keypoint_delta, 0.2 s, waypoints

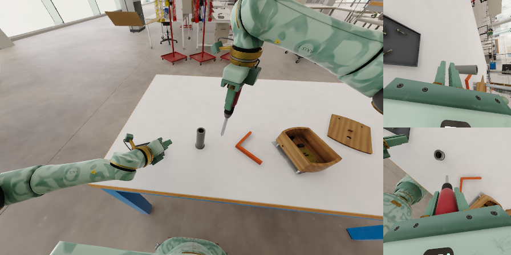R 123 242 326, 0 100 0, 58 0 82, 35. L -103 449 316, 43 52 74, 71 -70 8, 10. Base. Head 6 48. Camera 1298, 0 74 67, 100 0 0

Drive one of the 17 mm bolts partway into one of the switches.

R548503498506499508494499491 L494495509490520494492529475 B500500500
